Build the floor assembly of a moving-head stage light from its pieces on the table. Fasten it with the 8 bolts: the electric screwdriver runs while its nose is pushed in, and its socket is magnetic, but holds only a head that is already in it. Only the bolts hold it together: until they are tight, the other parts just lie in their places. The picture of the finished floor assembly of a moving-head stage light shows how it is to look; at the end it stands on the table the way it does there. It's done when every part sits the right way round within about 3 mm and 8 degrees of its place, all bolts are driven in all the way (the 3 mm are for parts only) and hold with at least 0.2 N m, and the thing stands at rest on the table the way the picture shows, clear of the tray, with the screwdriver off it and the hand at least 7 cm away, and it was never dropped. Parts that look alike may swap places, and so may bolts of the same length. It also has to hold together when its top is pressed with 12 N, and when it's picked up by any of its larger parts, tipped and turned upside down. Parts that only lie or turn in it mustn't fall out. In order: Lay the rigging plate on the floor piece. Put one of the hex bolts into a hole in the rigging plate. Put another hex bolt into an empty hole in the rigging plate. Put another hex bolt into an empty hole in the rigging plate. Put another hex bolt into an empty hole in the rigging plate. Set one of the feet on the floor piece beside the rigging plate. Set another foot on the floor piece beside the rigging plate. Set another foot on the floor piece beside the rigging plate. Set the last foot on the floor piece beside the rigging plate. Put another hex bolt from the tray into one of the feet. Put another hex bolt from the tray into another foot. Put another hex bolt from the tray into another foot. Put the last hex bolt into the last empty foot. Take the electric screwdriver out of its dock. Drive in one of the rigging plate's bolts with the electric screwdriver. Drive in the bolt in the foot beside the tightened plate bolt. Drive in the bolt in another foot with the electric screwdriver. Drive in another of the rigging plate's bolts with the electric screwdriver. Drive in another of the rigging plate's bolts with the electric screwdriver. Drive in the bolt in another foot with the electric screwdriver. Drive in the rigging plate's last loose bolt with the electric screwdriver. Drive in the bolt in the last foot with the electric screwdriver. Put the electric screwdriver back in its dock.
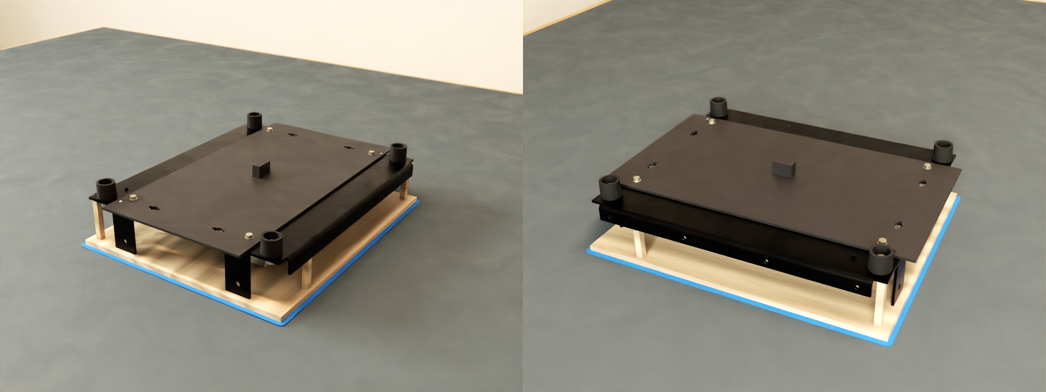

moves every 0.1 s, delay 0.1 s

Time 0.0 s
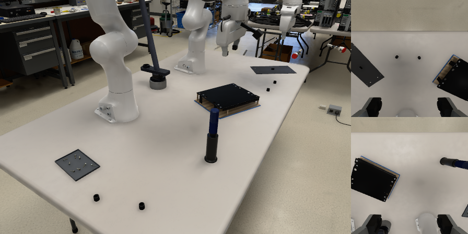C531 R551571483500600500445500416080e439490515 L644582588501600500446500416080e551492653

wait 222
R500500499500500500460 L500500501500500500460
R497502495500500500460 L501503504500500500460
R493504490500500500460 L501507509500500500460
R490506484500500500460 L502512517500500500463
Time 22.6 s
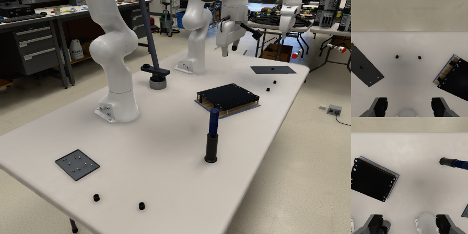C531 R549572481499600500445500416062e438490515 L645584590501600500446500416049e551492653

R487507479500500500460 L503517525
R481511472500500500466 L504522532500499500500
R475515466 L504526537
R470517462 L505529541500498500500
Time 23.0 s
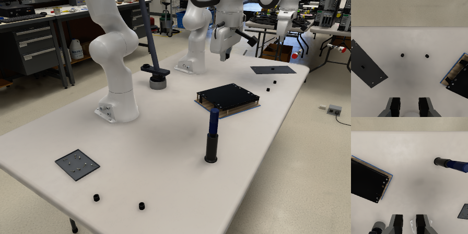C531 R542576470499600500446500416013e436490515 L646593602501600500446500416026e551492655

R468517462 L505531542
R467518464 L506532543500498500500
R466519465 L507531544
R465519465 L506531545500498500500
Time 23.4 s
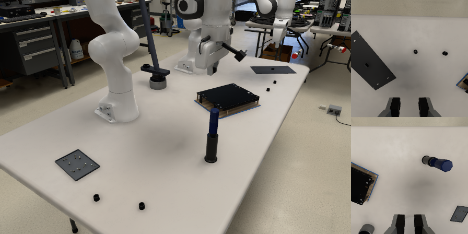C531 R528584454500600500446500416013e433490514 L649606620500600500448500414026e555493656

R464519465 L504532545
R463519467 L504533545500498499500
R462520470 L504533543
R461521472 L505532543501498500500
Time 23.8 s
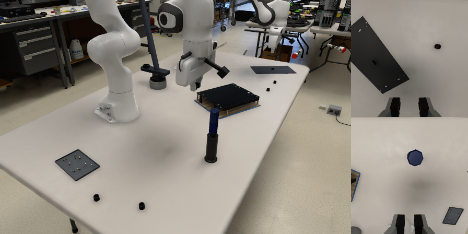C531 R512592441500600500446500416013e432490513 L651619639501600499450500413026e561495657

R459521474 L506533544501498500500
R458520477 L506533544
R456520479 L505533543500498499500
R455520480 L504530540
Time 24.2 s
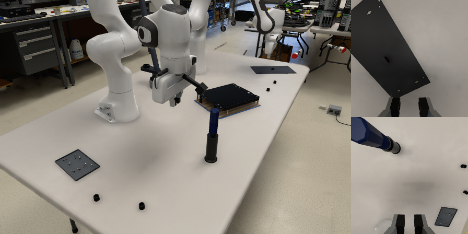C531 R495601431500600500446500416013e431490511 L653633657500600500452500412026e572499657

R455520481 L503528537
R455520484 L503522529
R454519486 L503517521500499500500
R452519488 L502509510
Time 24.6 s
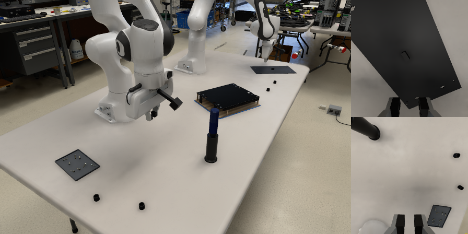C531 R475609424500600500446500416013e430490509 L655643670500600500453500412026e581504659

R452519489
R451520492
R451519494
R450519497
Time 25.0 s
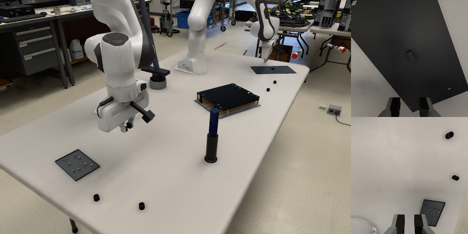C531 R455617420500600500446500416013e430491505 L655644671501600500453500412026e582505660

R450519499
R450519502
R451518504
R451517505
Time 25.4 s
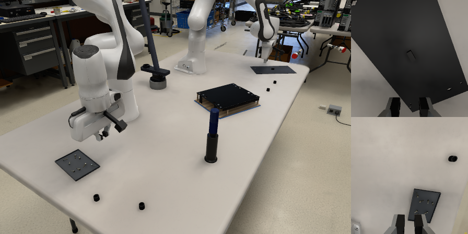C531 R434625421500600500446500416013e430491501 L655644671501600500453500412026e582505660

R451516507
R455515507
R460514506
R469512505
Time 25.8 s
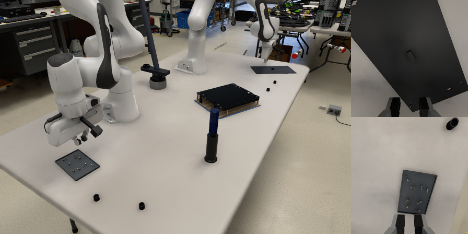C531 R415631424500600500446500416013e431492495 L655644671501600500453500412026e582505660

R477509503
R488505501
hold
R500501499
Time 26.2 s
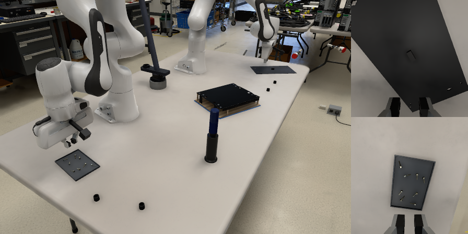C531 R409634425500600500446500416013e433493491 L655644671501600500453500412026e582505660

hold
R500500500
hold
hold
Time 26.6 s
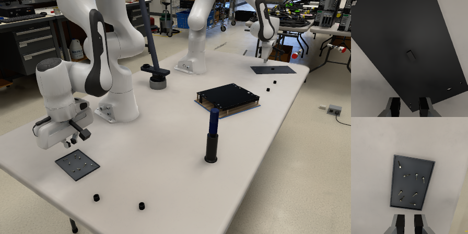C531 R409634425500600500446500416013e433493491 L655644671501600500453500412026e582505660

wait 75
L504500498500498500500
L509501495500494500500
L515503491500487500500
L520504488500479500500
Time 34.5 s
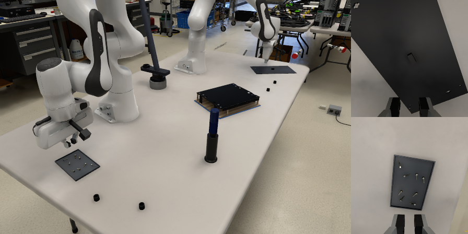C531 R409634425500600500446500416013e433493491 L657644670500600500459500409026e584506658

L522507487500474500500
L519512488500473500500
L513516492500478500500
R500500500 L508514496500487500500
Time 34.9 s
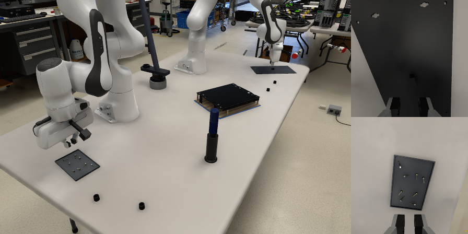C531 R409634425499600500446500416013e433493490 L665648665500600500495500400026e590512653

L503510500500494500500
L501504500
L500501500
hold
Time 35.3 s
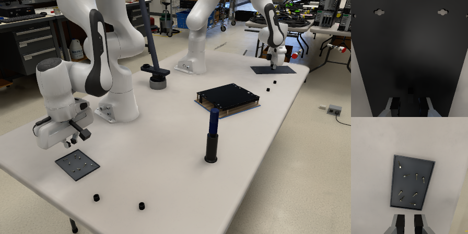C531 R409634425500600500446500416013e433493490 L666651664500600500503500400026e592514652

hold
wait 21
L501502500
L501505499
L500506499
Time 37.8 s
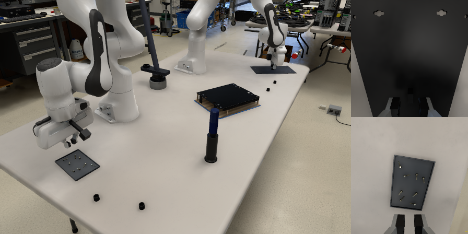C531 R409634425500600500446500416013e433493490 L667652664500600500503500400026e592515652

L500505499
L500504500
hold
L500501500
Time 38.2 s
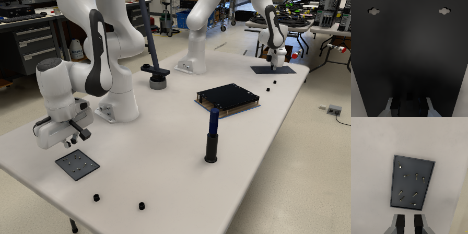C531 R409634425500600500446500416013e433493490 L667654664500600500503500400026e593516652

L500500500500500500474
hold
hold
hold
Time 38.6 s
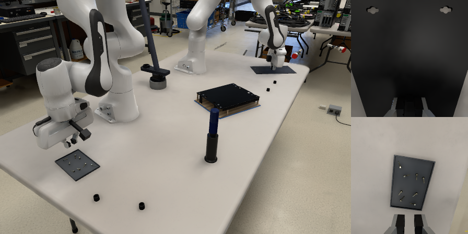C531 R409634425500600500446500416013e433493490 L667654664500600500503500400008e593516652

hold
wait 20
L500495500
L500488499
L499479497
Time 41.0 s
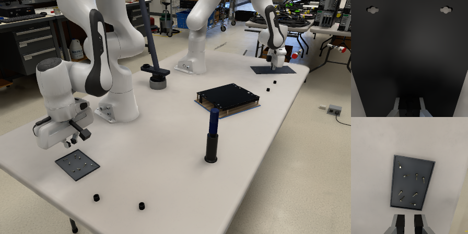C531 R409634425500600500446500416013e433493490 L666653664500600500503500400008e593515652

L497471493500502499500
L490470486500506499500
L482472477500510500500
L476479470500515501500
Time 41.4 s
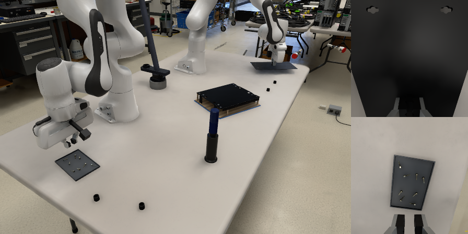C531 R409634425500600500446500416013e433493491 L663643660501600500497500400008e583507652

L474485466500520500500
L471490464500523500500
L470492463500524500500
L470494463500524500500
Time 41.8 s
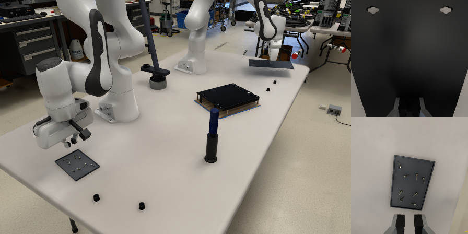C531 R409634425500600500446500416013e433493491 L652638645501600500468500405008e574501651

L470497463500524501500
L471498463500524501500
L471498463500524500500
L471497464500525500500
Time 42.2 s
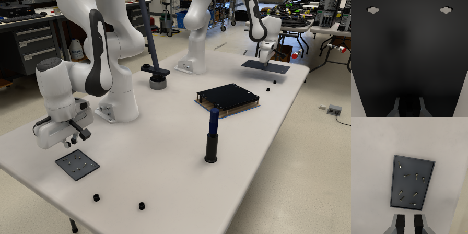C531 R409634425500600500446500416013e433493491 L640637630501600500436500423008e568498649

L470497465500525500500
L471496466499524500500
L471497466499524500500
L471498466500524501500
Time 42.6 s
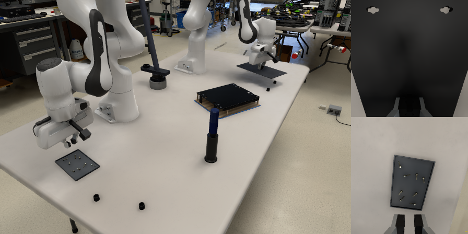C531 R409634425500600500446500416013e433493490 L627636615501600500413501451008e563496648

L471498466500524501500
L471499466500524500500
L471499466500524500500
L471498465500525500500
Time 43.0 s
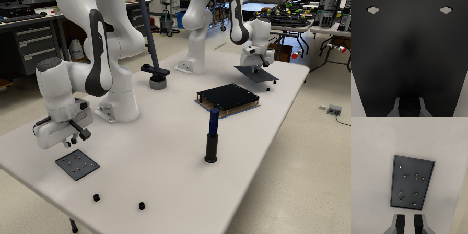C531 R409634425500600500446500416013e433493490 L615637601501600500401501485008e559496644

L471497465500525500500
L471497464500524500500
L471497464500524500500
L471497463499524501500
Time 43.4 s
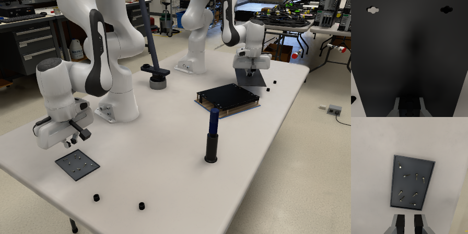C531 R409634425500600500446500416013e433493490 L603636586501600500402501522008e557496641

L471498463499524501500
L471497462500524500500
L470497463500524500500
L470496463499524500500
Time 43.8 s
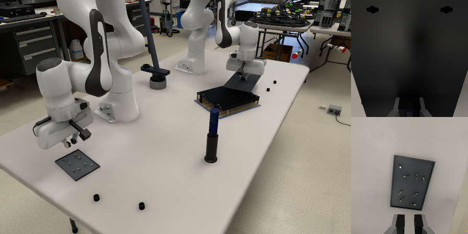C531 R409634425500600500446500416013e433493490 L590636570501600500417500555008e556498635

L470496464499524500500
L471497464500522500500
L471499464500519500500
L473500467500514501500
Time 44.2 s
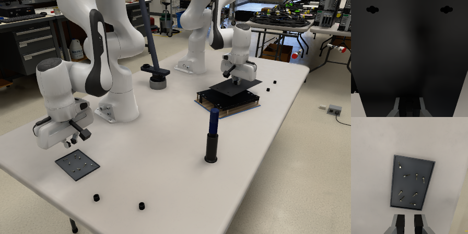C531 R409634425500600500446500416013e433493490 L578635554501600500440500580008e556501629

L475500470499510501500
L482500477499505500500
L487502484
L493504491
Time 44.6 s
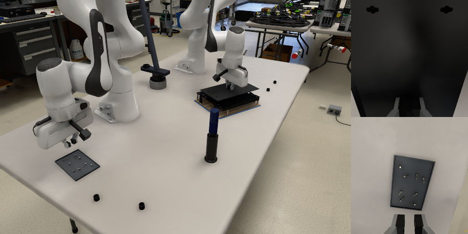C531 R409634425500600500446500416013e433493490 L568636543500600500451500587008e556504624

L497506495
L499506498500501500500
L499505499
L500502500
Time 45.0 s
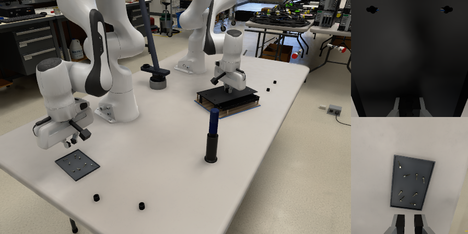C531 R409634425500600500446500416013e433493490 L567640541500600500451500587008e557506621

hold
hold
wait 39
L500499500
L500500500
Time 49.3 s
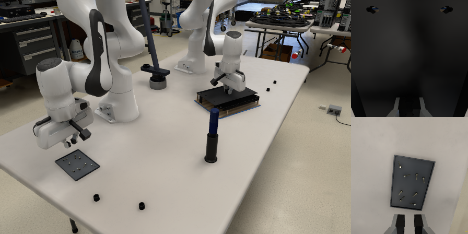C531 R409634425500600500446500416013e433493490 L567640541500600500451500587008e557506621

L500501500
L500500499
L500500499
hold
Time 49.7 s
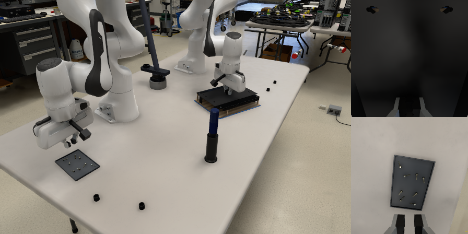C531 R409634425500600500446500416013e433493490 L567641541500600500451500587008e558507620

L500500501
L500500501
hold
hold
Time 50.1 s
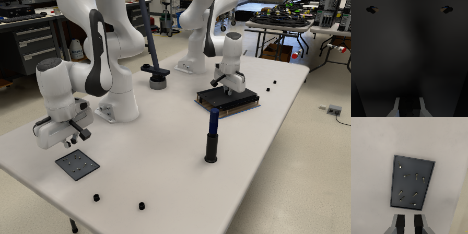C531 R409634425500600500446500416013e433493490 L567642541500600500451500587008e558507620

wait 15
L500501500500500500515
hold
hold
hold
L500500500
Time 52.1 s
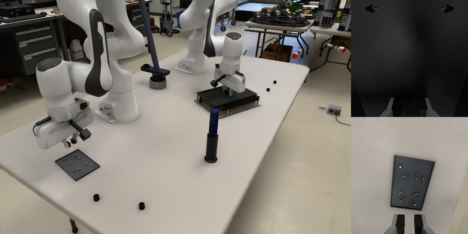C531 R409634425500600500446500416013e433493490 L567642541500600500451500587023e558507620

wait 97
R498501499502502501500 L500497500
R495504498505505502500 L501490500
R492507498510510503500 L503484502
R491510498515514505500 L507480506500499500500
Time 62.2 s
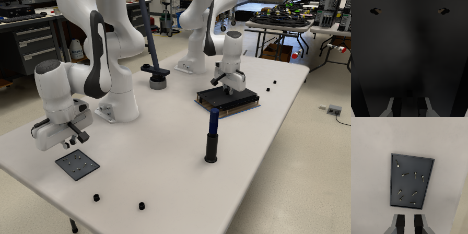C531 R407635425498600508439504421013e436494486 L567638542500600500451500587023e557505622

R492511498518516508500 L514480513500497500506
R494512499519517510500 L525483522500495501500
R495512500519517511500 L533489530500492501500
R496512500518516513500e533528464 L540495533500489500500
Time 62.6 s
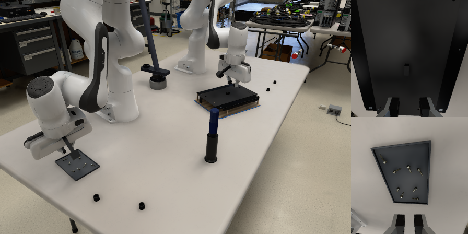C531 R404640424491593535420514441013e448502471 L577631550500600499445501584029e555500631

R497513500518516514500 L542498535501487500500
R498513500517515515500 L544500536501487500500
R498513501517514515500 L544501536500487500500
R499512501516513516500 L544502537500487500500
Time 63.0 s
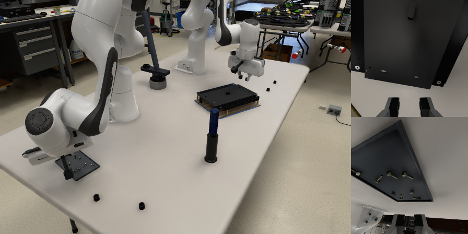C531 R403645424483578560407508464013e459516457 L595631565500600499430501572029e557498637

R499512502513510514500 L543501537500487500500
R499512501508505508500 L543501537500487500500
R500509500503502503500 L543501537500487500500
L542501537501487500500
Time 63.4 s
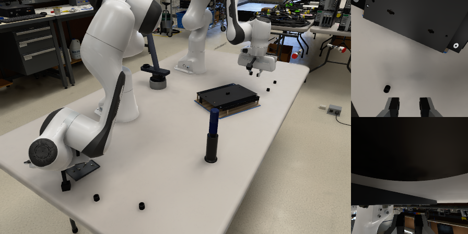C531 R403650425480567572403499474013e464526450 L613632581500600499418500557029e561497642

L542501536501487500500
L542502535500487499500
L542502535500487499500
L541502536500488500500
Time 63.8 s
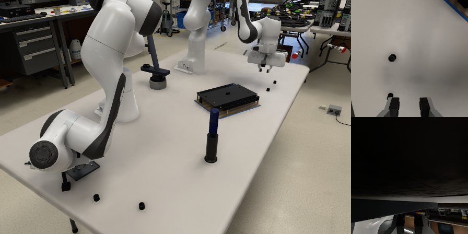C531 R403650425480567572403499474013e464526450 L631632595500600499409501541029e566499645

L542501536500488500500
L542500536500487500500
L540500534500488499500
L538500533500491499500
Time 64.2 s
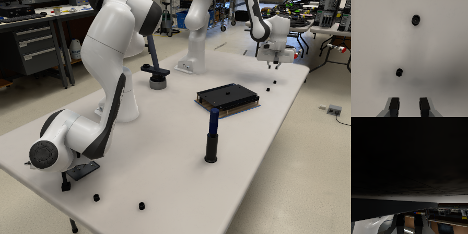C531 R403650425480567572403499474013e464526450 L649632611500600499403500524029e573501648

L532501529500495500500e512507502
L525501522500497500500
L515501513
L507500506
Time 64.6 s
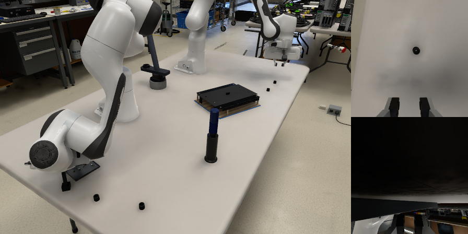C531 R403650425480567572403499474013e464526450 L659633620500600499402500519029e578504649

hold
L499500500
hold
hold
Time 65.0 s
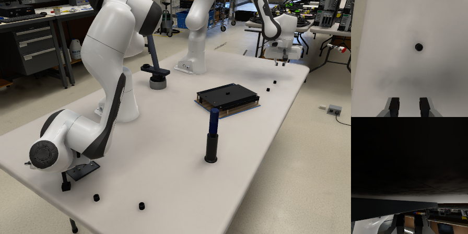C531 R403650425480567572403499474013e464526450 L660633621500600499402500519029e578504649

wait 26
R500501500
R500503500
R500504500
R500504499
